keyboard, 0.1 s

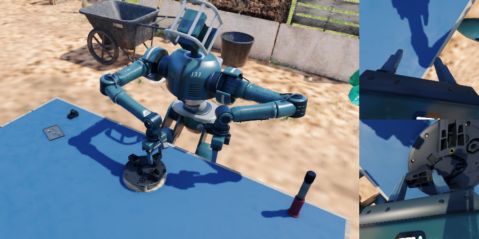R -46 907 984, 8 100 3, -64 7 -76, 56. L 216 828 938, 0 100 1, 32 0 95, 74. Base. Camera 980, 4 57 82, 100 -7 0

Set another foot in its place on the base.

R> f2 x9
